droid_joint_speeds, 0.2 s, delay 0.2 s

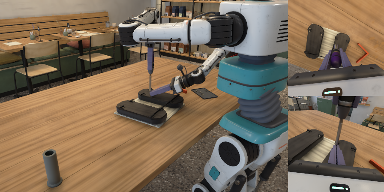R joints 69 3 -120 88 -16 -46 -73, 486 181 59, 64 64 -43, 71 -71 0, 2. L joints 83 38 -77 93 85 -99 -76, 496 191 209, 1 0 -100, 76 -65 0, 32. Torso joints 384. Base. Camera -483 880 565, 76 -51 -40, -55 -83 0

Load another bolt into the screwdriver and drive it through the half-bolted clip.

[0.00, 0.00, 0.00, 0.00, 0.00, 0.00, 0.00, 1.00, 0.00, -0.01, 0.00, 0.00, -0.01, 0.00, 0.02, 1.00, 0.000, 0.000, 0.000, 0.00]
